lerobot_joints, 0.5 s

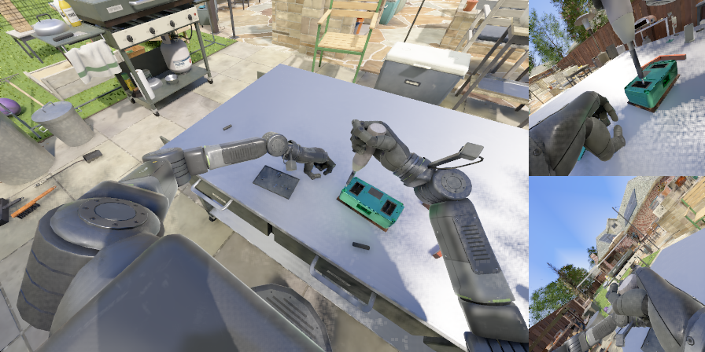R joints 44 14 -40 87 119 -42 13, 471 105 284, -50 86 8, 86 48 17, 0, tips 36 64 103, 20 35 73, 6 34 74, -9 29 70, -21 27 69. L joints 44 46 -55 90 89 -33 -20, 532 138 35, 8 -41 -91, -73 60 -33, 1, tips 18 -35 106, 18 -59 108, 6 -43 74, -10 -40 66, -21 -39 59. Torso joints 267. Base. Head 36 50. Camera 86 46 589, 48 38 -79, 58 -81 -4
{"right_j1.pos": 44.2, "right_j2.pos": 14.1, "right_j3.pos": -40.3, "right_j4.pos": 86.6, "right_j5.pos": 119.4, "right_j6.pos": -42.1, "right_j7.pos": 12.8, "right_grip.pos": 0, "right_thumb_x.pos": 36.2, "right_thumb_y.pos": 63.8, "right_thumb_z.pos": 103.0, "right_index_x.pos": 19.6, "right_index_y.pos": 35.2, "right_index_z.pos": 73.5, "right_middle_x.pos": 5.7, "right_middle_y.pos": 34.1, "right_middle_z.pos": 73.8, "right_ring_x.pos": -8.8, "right_ring_y.pos": 28.9, "right_ring_z.pos": 70.2, "right_little_x.pos": -21.0, "right_little_y.pos": 27.3, "right_little_z.pos": 69.0, "left_j1.pos": 44.4, "left_j2.pos": 45.9, "left_j3.pos": -55.4, "left_j4.pos": 89.7, "left_j5.pos": 89.3, "left_j6.pos": -32.5, "left_j7.pos": -20.0, "left_grip.pos": 1, "left_thumb_x.pos": 17.8, "left_thumb_y.pos": -35.5, "left_thumb_z.pos": 106.4, "left_index_x.pos": 18.3, "left_index_y.pos": -58.9, "left_index_z.pos": 108.2, "left_middle_x.pos": 6.1, "left_middle_y.pos": -43.4, "left_middle_z.pos": 74.2, "left_ring_x.pos": -9.6, "left_ring_y.pos": -40.3, "left_ring_z.pos": 66.1, "left_little_x.pos": -21.1, "left_little_y.pos": -39.1, "left_little_z.pos": 59.2, "t1.pos": 266.8, "forward.pos": 0.0, "left.pos": 0.0, "turn_left.pos": 0.0, "pan.pos": 35.6, "tilt.pos": 49.7}

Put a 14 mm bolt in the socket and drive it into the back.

{"right_j1.pos": 43.1, "right_j2.pos": 14.2, "right_j3.pos": -40.0, "right_j4.pos": 86.1, "right_j5.pos": 119.5, "right_j6.pos": -42.9, "right_j7.pos": 11.2, "right_grip.pos": 0, "right_thumb_x.pos": 33.9, "right_thumb_y.pos": 74.1, "right_thumb_z.pos": 96.5, "right_index_x.pos": 20.0, "right_index_y.pos": 44.3, "right_index_z.pos": 51.7, "right_middle_x.pos": 4.2, "right_middle_y.pos": 41.1, "right_middle_z.pos": 50.8, "right_ring_x.pos": -9.9, "right_ring_y.pos": 39.4, "right_ring_z.pos": 45.9, "right_little_x.pos": -22.7, "right_little_y.pos": 40.6, "right_little_z.pos": 44.3, "left_j1.pos": 44.4, "left_j2.pos": 45.9, "left_j3.pos": -55.4, "left_j4.pos": 89.7, "left_j5.pos": 89.3, "left_j6.pos": -32.5, "left_j7.pos": -20.0, "left_grip.pos": 1, "left_thumb_x.pos": 17.8, "left_thumb_y.pos": -35.0, "left_thumb_z.pos": 106.4, "left_index_x.pos": 18.3, "left_index_y.pos": -59.4, "left_index_z.pos": 108.1, "left_middle_x.pos": 6.0, "left_middle_y.pos": -43.6, "left_middle_z.pos": 74.4, "left_ring_x.pos": -9.7, "left_ring_y.pos": -40.4, "left_ring_z.pos": 66.1, "left_little_x.pos": -20.9, "left_little_y.pos": -39.2, "left_little_z.pos": 58.5, "t1.pos": 266.9, "forward.pos": 0.1, "left.pos": -0.1, "turn_left.pos": 0.0, "pan.pos": 35.6, "tilt.pos": 49.7}
